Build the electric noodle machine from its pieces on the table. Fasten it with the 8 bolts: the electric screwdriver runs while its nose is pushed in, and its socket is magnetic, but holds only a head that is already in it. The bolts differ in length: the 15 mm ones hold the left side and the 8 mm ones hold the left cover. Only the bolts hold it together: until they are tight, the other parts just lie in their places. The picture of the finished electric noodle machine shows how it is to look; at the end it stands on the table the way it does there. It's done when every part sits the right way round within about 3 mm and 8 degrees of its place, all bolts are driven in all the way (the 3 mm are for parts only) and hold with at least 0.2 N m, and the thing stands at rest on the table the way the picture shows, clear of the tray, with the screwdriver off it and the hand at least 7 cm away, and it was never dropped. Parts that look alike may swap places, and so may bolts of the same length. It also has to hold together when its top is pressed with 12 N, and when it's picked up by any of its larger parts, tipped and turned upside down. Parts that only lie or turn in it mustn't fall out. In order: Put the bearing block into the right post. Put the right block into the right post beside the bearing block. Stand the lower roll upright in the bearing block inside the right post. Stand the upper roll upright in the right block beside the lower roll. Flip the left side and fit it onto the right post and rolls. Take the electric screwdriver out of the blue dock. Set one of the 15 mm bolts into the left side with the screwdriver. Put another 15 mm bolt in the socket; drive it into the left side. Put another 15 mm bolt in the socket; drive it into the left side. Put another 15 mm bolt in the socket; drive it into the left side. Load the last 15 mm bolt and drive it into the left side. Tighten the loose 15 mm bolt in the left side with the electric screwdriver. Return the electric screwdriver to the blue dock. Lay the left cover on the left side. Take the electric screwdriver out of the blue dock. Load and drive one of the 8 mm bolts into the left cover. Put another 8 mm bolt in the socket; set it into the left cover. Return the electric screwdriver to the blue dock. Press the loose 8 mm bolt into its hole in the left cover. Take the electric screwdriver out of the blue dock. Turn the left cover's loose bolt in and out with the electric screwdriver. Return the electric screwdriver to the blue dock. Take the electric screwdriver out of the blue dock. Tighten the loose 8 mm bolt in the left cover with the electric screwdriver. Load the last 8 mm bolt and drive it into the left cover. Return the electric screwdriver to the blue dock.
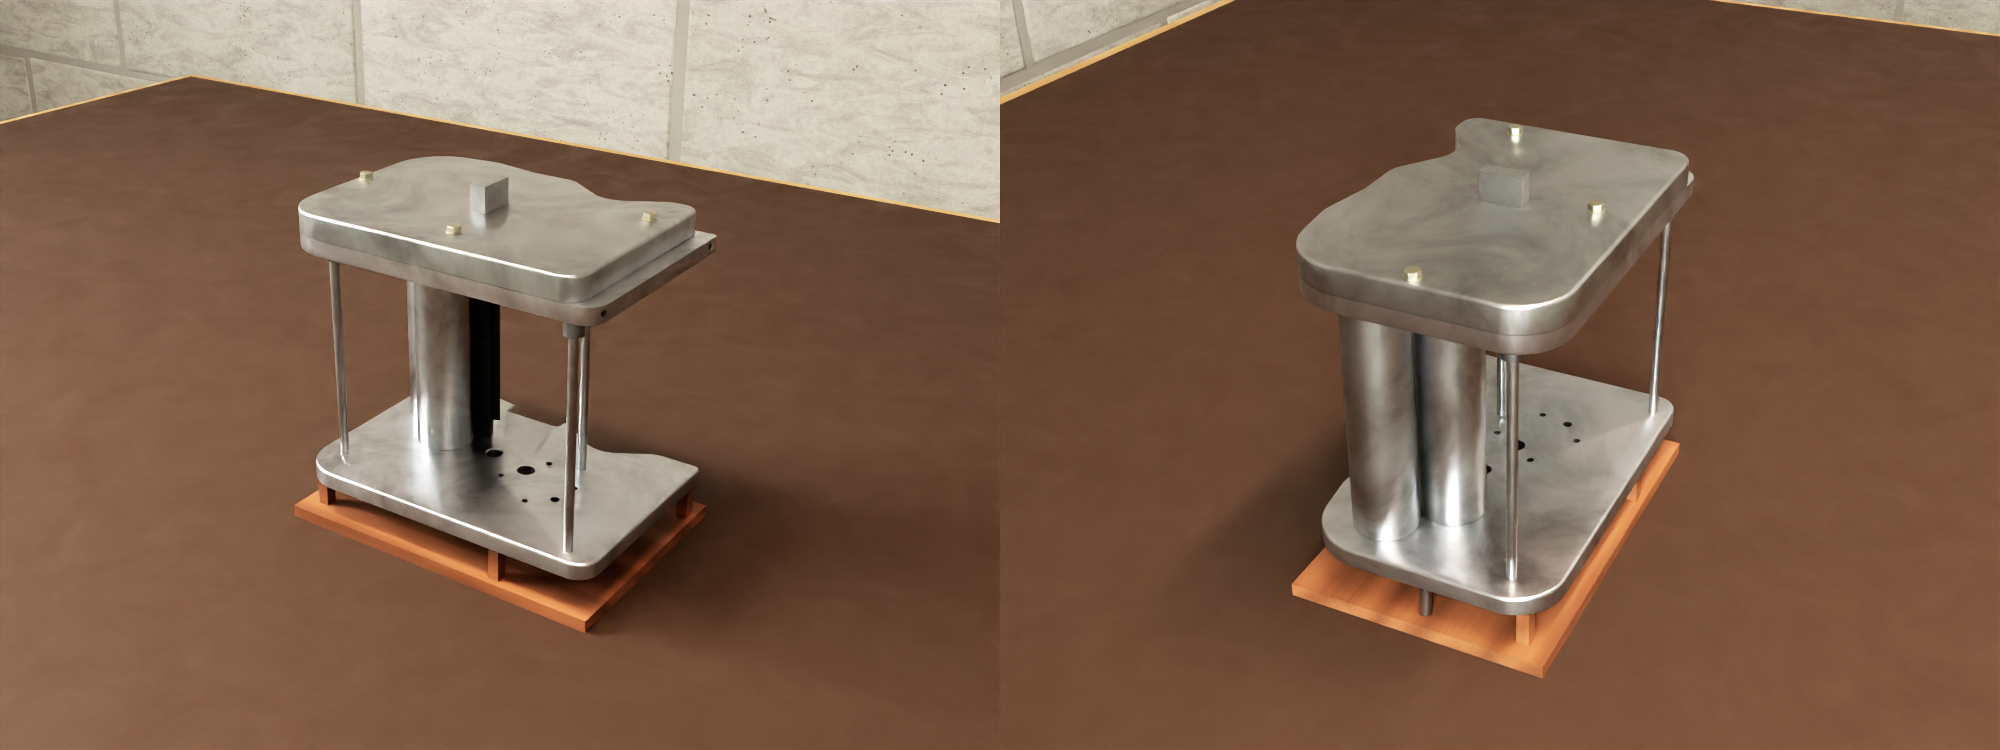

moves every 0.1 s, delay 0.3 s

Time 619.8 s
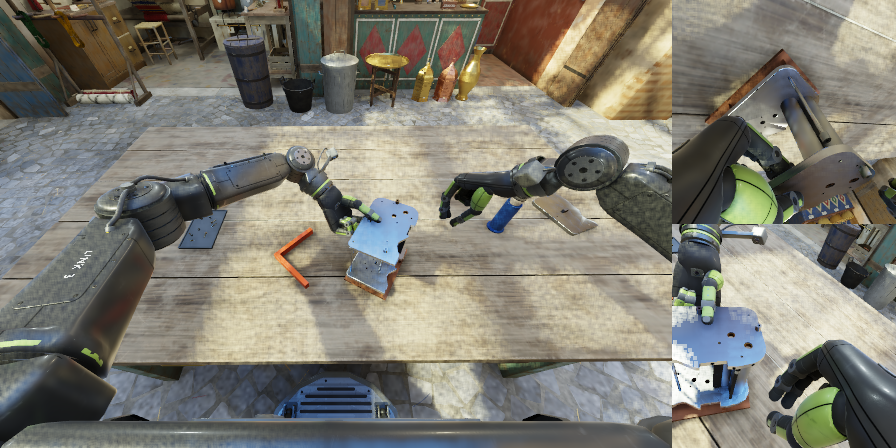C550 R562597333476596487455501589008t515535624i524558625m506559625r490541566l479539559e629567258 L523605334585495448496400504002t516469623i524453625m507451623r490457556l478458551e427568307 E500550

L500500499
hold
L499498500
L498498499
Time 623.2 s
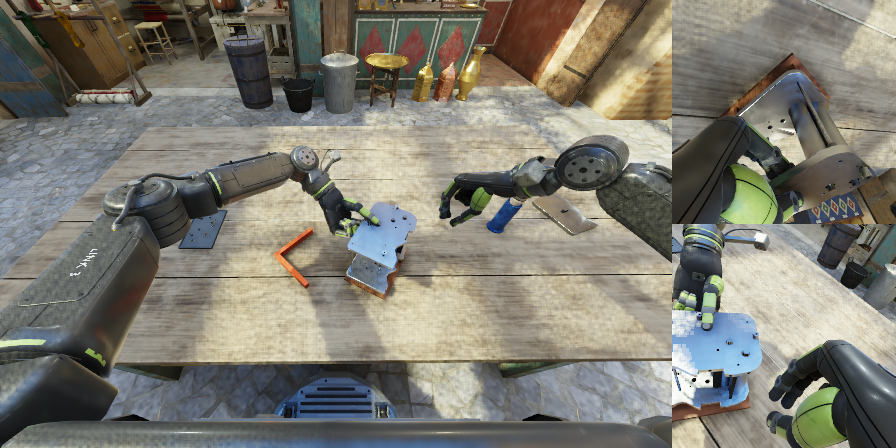C550 R562597333476596487455501589008t515535624i524558625m506559625r490541566l479539559e629567258 L522608334585500447503400505002t516469623i524453625m507451623r490457556l478458551e429568307 E500550

hold
hold
Li494518491
hold
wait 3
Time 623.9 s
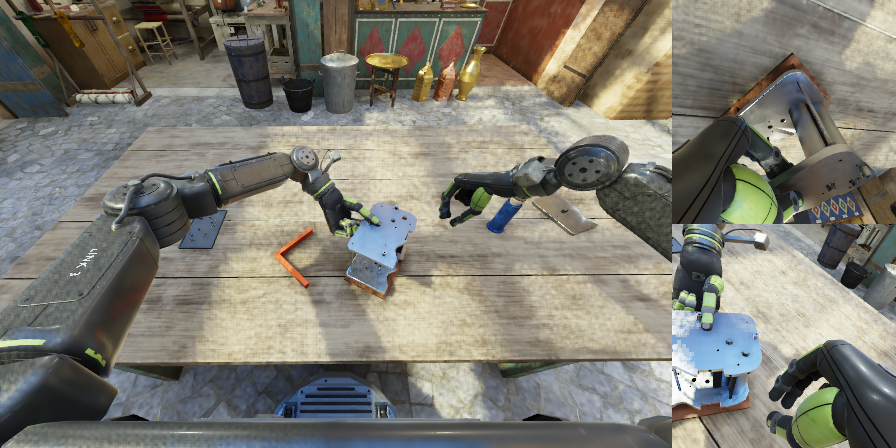C550 R562597333476596487455501589008t515535624i524558625m506559625r490541566l479539559e629567258 L522608334585500447503400505002t516469623i523453625m507451623r490457556l478458551e429568307 E500550

Lt505470487i495517491
hold
hold
Li494518491
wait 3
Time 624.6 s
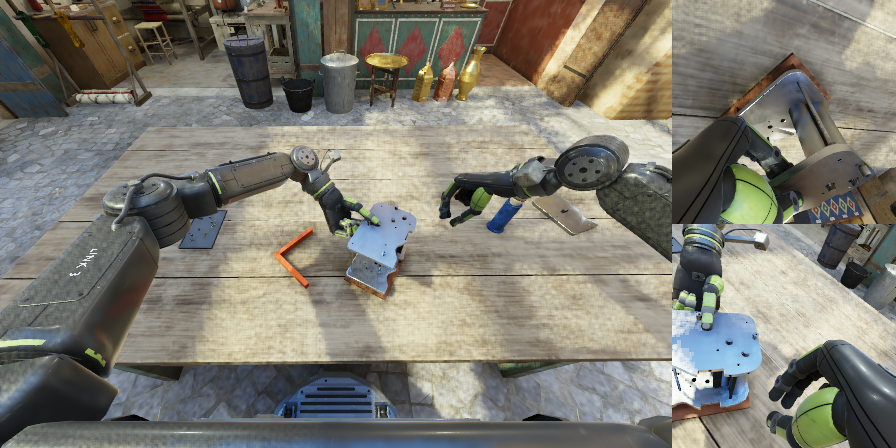C550 R562597333476596487455501589008t515535624i524558625m506559625r490541566l479539559e629567258 L522608334585500447503400505002t516469623i523453625m507451623r490457556l478458551e429568307 E500550

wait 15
Lt504470487
hold
hold
hold
hold
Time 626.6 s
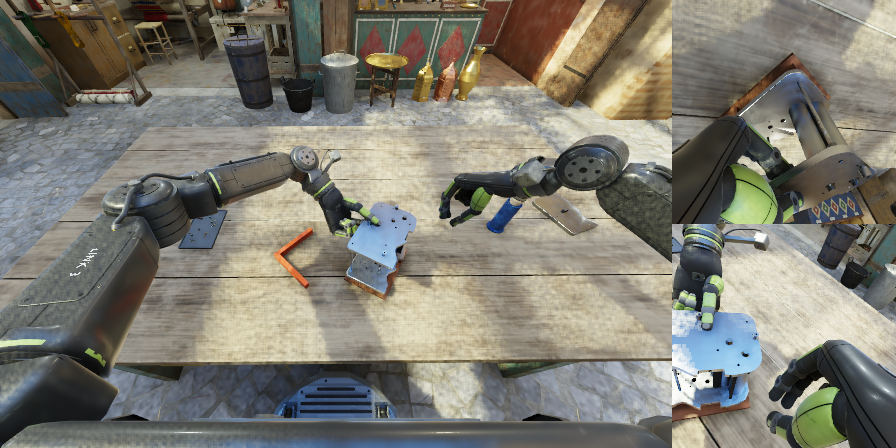C550 R562597333476596487455501589008t515535624i524558625m506559625r490541566l479539559e629567258 L522608334585500447503400505002t516469623i523453625m507452623r490457556l478458551e429568307 E500550

hold
hold
Li494517491
hold
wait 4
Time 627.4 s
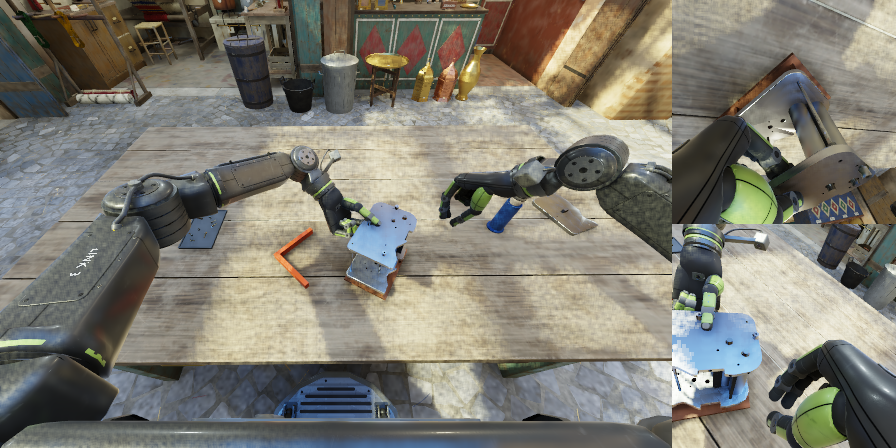C550 R562597333476596487455501589008t515535624i524558625m506559625r490541566l479539559e629567258 L522608334585500447503400505002t516469623i523453625m507451623r490457556l478458551e429568307 E500550

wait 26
L499498499501500499500
L498499500
hold
L499500499
hold
hold
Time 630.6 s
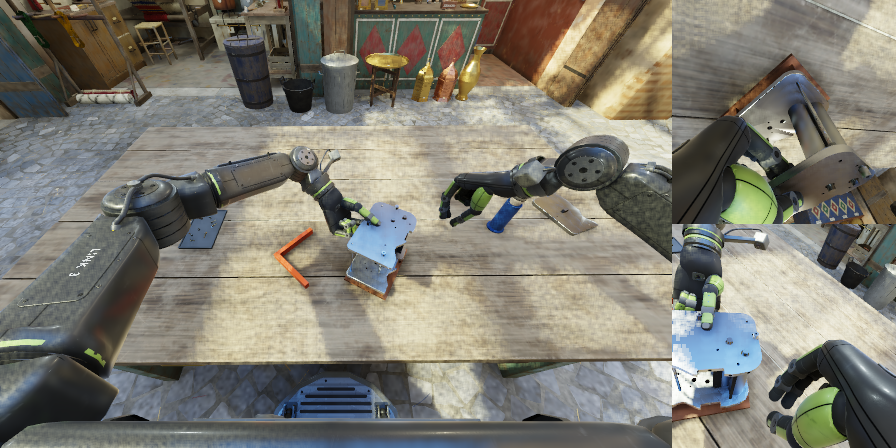C550 R562597333476596487455501589008t515535624i524558625m506559625r490541566l479539559e629567258 L522608334585500447502400504002t516469623i523453625m507451623r490457556l478458551e429568307 E500550

Lt503469486i495515492m498514493
hold
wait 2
Lm498514491
hold
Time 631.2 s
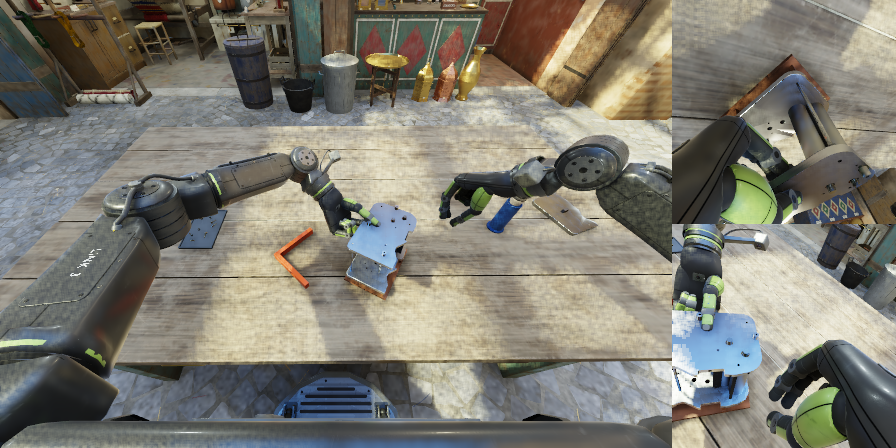C550 R562597333476596487455501589008t515535624i524558625m506559625r490541566l479539559e629567258 L522608334585500447502400504000t516466623i523455624m506453624r490457556l479458551e429568307 E500550

hold
hold
hold
hold
hold
hold
Lm498515490
hold
hold
hold
hold
hold
Lt503469487
hold
hold
hold
Lm498516489
hold
hold
hold
hold
Li495514493
hold
hold
hold
hold
hold
hold
hold
hold
Lt504469486
Lm498516488
hold
Lm498517488
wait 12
Lm498517487
hold
hold
hold
hold
hold
Lm498518487
hold
hold
hold
hold
hold
hold
hold
hold
Lm498518486
hold
hold
hold
hold
hold
L499500499t503481493i497508496m499512492
Lt500497499i499501499m500502499
Lt500502500i500498501m500498500
Lt500503500i500497501m500496500
Lt500506500i500491501m500486501r500501502l500501501
